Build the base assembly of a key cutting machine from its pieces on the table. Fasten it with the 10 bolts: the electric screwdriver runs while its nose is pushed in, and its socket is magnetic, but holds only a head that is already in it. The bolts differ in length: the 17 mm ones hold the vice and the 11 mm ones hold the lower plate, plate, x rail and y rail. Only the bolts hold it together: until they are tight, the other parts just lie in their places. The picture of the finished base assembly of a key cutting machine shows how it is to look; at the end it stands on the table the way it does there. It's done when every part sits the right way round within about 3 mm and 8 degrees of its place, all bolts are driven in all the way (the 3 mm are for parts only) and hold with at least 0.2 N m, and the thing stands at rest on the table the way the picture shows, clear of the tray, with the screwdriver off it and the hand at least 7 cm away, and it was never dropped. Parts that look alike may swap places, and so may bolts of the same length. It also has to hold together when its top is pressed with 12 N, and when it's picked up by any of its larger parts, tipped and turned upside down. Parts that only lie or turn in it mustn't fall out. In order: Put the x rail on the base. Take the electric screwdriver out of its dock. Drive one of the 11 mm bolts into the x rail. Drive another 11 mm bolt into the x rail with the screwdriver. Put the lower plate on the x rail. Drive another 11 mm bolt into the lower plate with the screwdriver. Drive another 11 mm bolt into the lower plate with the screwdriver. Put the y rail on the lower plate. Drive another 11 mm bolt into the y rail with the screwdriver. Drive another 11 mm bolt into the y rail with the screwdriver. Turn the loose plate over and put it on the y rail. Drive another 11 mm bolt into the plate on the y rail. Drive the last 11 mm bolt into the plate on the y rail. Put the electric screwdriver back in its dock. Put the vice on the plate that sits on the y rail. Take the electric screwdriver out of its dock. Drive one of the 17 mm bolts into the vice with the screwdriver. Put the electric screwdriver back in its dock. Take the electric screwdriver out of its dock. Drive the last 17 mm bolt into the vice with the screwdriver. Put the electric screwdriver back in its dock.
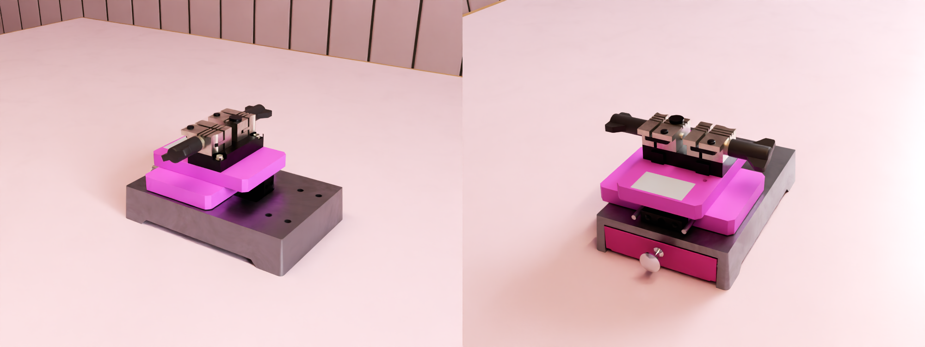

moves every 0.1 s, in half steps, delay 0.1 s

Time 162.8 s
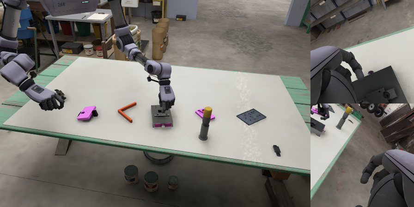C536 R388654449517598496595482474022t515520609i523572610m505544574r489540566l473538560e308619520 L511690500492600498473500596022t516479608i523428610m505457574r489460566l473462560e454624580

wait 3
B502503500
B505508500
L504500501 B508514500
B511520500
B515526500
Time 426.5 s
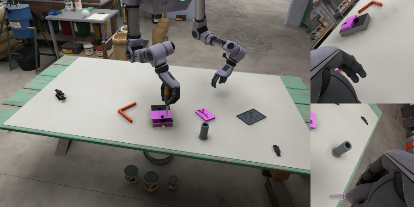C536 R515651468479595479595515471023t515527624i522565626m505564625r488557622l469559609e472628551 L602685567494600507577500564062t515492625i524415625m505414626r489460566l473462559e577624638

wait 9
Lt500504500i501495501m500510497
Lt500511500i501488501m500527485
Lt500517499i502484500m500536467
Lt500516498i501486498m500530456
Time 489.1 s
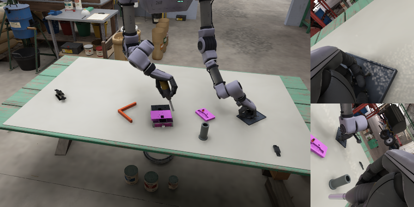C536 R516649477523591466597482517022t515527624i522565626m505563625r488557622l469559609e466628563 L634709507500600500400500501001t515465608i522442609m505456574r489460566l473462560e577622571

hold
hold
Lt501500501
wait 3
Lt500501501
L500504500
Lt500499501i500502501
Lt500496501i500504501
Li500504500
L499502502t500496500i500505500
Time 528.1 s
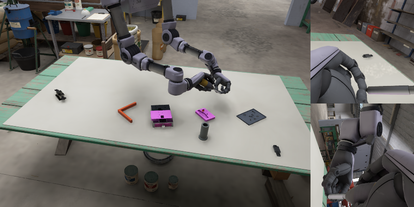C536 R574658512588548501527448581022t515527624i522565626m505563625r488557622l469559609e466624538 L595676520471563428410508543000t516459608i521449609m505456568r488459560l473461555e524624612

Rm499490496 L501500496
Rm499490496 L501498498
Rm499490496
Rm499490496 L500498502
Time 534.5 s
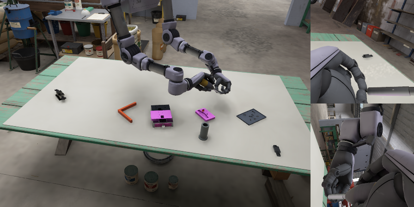C536 R574658512588548500528448581022t515527624i522565626m505563625r488557622l469559609e466624539 L595676520471563428410508543000t515459608i521449609m505456568r488459560l473461555e525624612

Rm499490496 Lt500502500i500498500
Lt500502500
Lt500505500i500495500
Lt500503500i500495500
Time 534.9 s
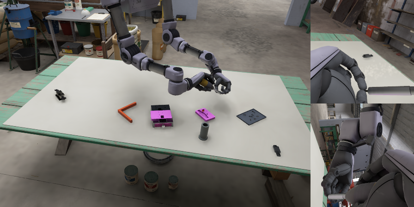C536 R574658512588548501528448581022t515527624i522565626m505563625r488557622l469559609e466624539 L595676520471563428410508543000t515461608i521447609m505456568r488459560l473461555e525624612

Rm499490495
Rm499490495 Lt500501500m500500503r500501503l500501502
L502498500m500500505r500501505l500501504
Rm499491496 L503496503r500501505
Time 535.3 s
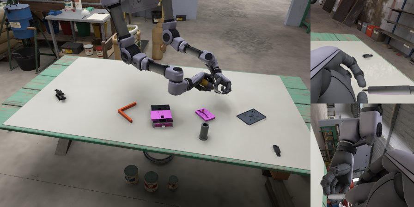C536 R574658512588547501527448581022t515527624i522565626m505563625r488557622l469559609e466624539 L595676520471563428410508543000t515464608i522442610m505456568r488459560l473461555e525624612

Rm499491496 L504492509m500500503l500500503
R498498500m499491496 L505488519501502498500r500500502
R494496499m499490496 L507486529502504491500m500500501
R485492499m499490496 L505490546505508487500
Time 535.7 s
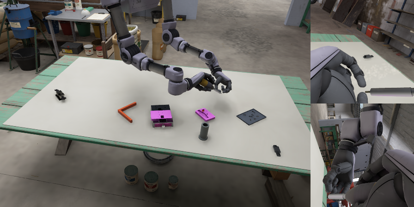C536 R574658512588547501527448581022t515527624i522565626m505563625r488557622l469559609e466624539 L596675522471563428410508543001t515465608i522442610m505456573r489460565l473462559e525625613

R473490498501502504500m499491496 L501496559510514479500
R456490498500504510500m499490496 L502500569514520470500
R443490493500506518500m499490496 L499502574515524466500
R431494487500510527500m499490496 L496504579519526465500
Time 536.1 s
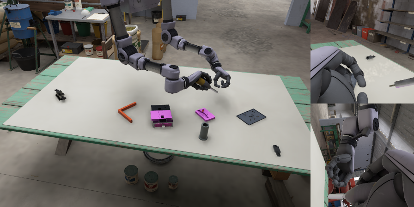C536 R568656512586550499530449581022t515527624i522565626m505563625r488557622l469559609e461626541 L597674535475572435417519552001t515465608i522442610m505456574r489460566l473462559e523627623

R425496485499512533500m499490496 L494504579519528465500
R420500484498514537500 L496504579519530467500
R420504484497516540500 L498504579519532469500
R418506482497518542500 L496508581522532470500
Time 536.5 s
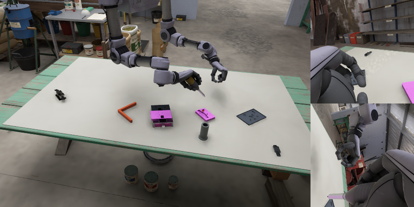C536 R552656509572569492548459577022t515527624i522565626m505563625r488557622l469559609e449628546 L596675552485586451436530571001t515465608i522442610m505456574r489460566l473462559e522628638

R417506480497520540500 L496508581522532472500
R415506479495520540500 L496508579525534474500
R417506478493520541500m499490495 L499506574523532476500
R419506478493520539500m499490495 L497506566522528479500
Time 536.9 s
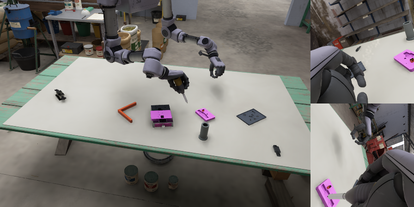C536 R533658504547587482568478570022t515527624i522565626m505563625r488557622l469559609e440628551 L595677571495595469463527589001t515465608i522442610m505456574r489460566l473462559e525626652

R421508479492520537500 L497506550517522484500
R424512481490518535500m499491496 L497506531512516491500
R432514483491516531500m499491496 L500502518507510496500
R452516488493512522500m499490496 L500500508
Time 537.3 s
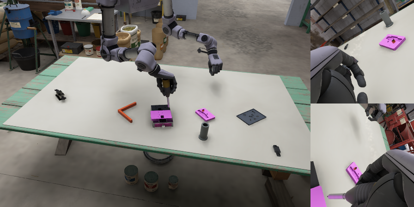C536 R514661499519594472580502560022t515527624i522565626m505563625r488557622l469559609e435628554 L595678583503598482482519597001t515465608i522442610m505456574r489460566l473462559e526624661

R469516491495508515500m499490496
R487514497m499490496
R498510499m499490496
Rm499490496
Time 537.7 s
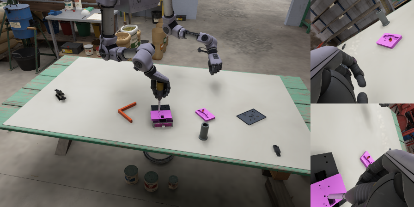C536 R507664497506595468583513554022t515527624i522565626m505563625r488557622l469559609e433627556 L595678584503598483483517597001t515465608i522442610m505456574r489460566l473462559e527623661

Rm499490496
Rm499490496
hold
hold
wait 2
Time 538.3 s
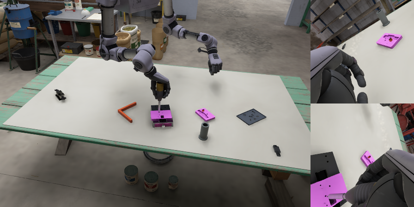C536 R507665497506594468583513555022t515527624i522565626m505563625r488557622l469559609e433627556 L595678584503598483483517597001t515465608i522442610m505456574r489460566l473462559e527623661

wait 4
Rm499490495
Rm499490495
hold
Rt506539483m499491496
Rm499491496
Rm499490496
Rm499490496
Rm499490496
Rm499490496
Rm499490496
hold
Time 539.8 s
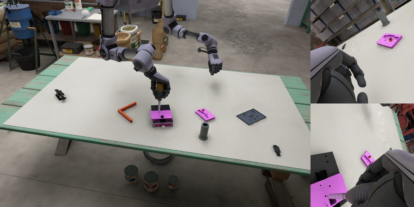C536 R507665497506594468583513555022t515527624i522565626m505563625r488557622l469559609e434627556 L595678584503598483483517597001t515465608i522442610m505456574r489460566l473462559e527623661

hold
hold
hold
hold
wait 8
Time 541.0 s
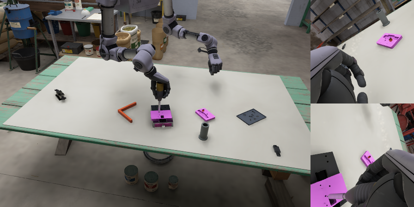C536 R507665497506594468583513555022t515527624i522565626m505563625r488557622l469559609e434627556 L595678584502598483483517597001t515465608i522442610m505456574r489460566l473462559e527623661

hold
hold
hold
hold
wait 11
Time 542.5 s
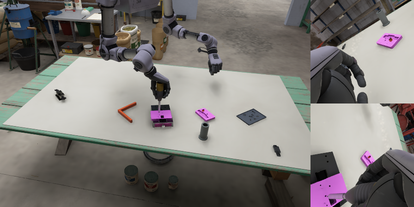C536 R507665497506594468583513555022t515527624i522565626m505563625r488557622l469559609e434627556 L595678584502598483483517597001t515465608i522442610m505456574r489460566l473462559e527623661

hold
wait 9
Rt507538483
Rm499490496
Ri498474489m499491496
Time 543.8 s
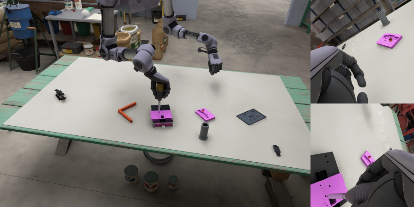C536 R507665497506594468583513555022t515527624i522565626m505563625r488557622l469559609e434627556 L595678584503598483483517597001t515465608i522442610m505456574r489460566l473462559e527623661

Rt505538483m499491496
Rm499491496
Rm499491496
Rm499491496
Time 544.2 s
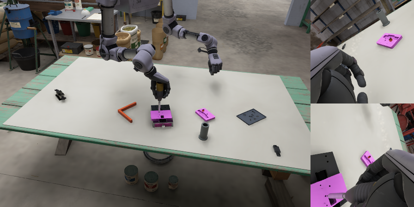C536 R507665497506594468583513555022t516527624i522566626m505563625r488557622l469559609e434627556 L595678584502598483483517597001t515465608i522442610m505456574r489460566l473462559e527623661

Rm499491496
Rm499491496
Rt504538484m499491496
Rm499491496
Rm499491496
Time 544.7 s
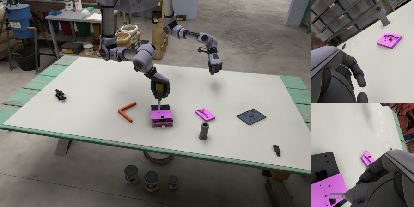C536 R507665497506594468583513555022t516527624i522566626m505563625r488557622l469559609e434627556 L595678584502598483483517597001t515465608i522442610m505456574r489460566l473462559e527623661

Rm499490496
Rm499490496
Rm499490496
Rm499490495
Rm499490495
hold
Rm499491496
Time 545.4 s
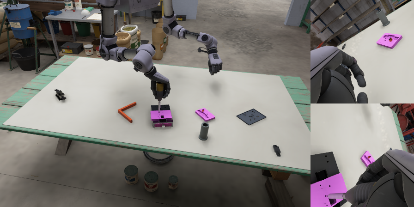C536 R507665497506594468583513555022t515527624i522566626m505563625r488557622l469559609e434627556 L595678584502598483483517597001t515465608i522442610m505456574r489460566l473462559e527623661

Rm499491496
Rm499490496
Rm499490496
Rm499490496
Rm499490496
Rm499490496
Rm499490496
Rm499490496
Rm499490496
Rm499490496
R502502501500500502500m499490496
R505508503m499490496
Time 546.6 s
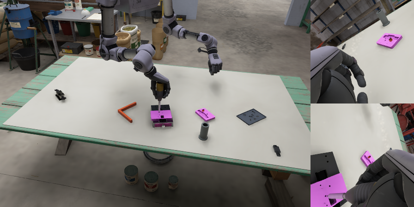C536 R507665497506594468583513555022t515527624i522566626m505563625r488557622l469559609e434627556 L595678584502598483483517597001t515465608i522442610m505456574r489460566l473462559e527623661

R507512503499500502500m499490496
R504510501m499490495
R502504500m499490495
Rm499490496
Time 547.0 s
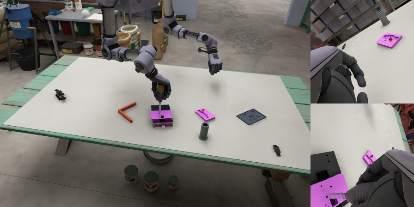C536 R508667498505594467583515554022t515527624i522566626m505563625r488557622l469559609e436628558 L595678584503598483483517597001t515465608i522442610m505456574r489460566l473462559e527623661

Rm499491496
Rm499491496
Rm499490496
Rm499490496
Rm499490496
R502500500m499490496
Rm499490496
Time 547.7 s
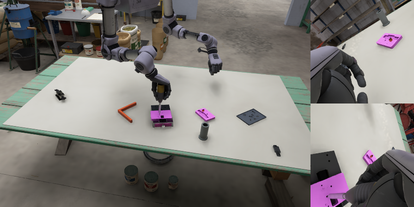C536 R508668498505594467583515554022t515527624i522566626m505563625r488557622l469559609e436628558 L595678584502598483483517597001t515465608i522442610m505456574r489460566l473462559e527623661

R502502500m499490496
R501506498m499490496
R500508498m499490496
R500506500m499490496
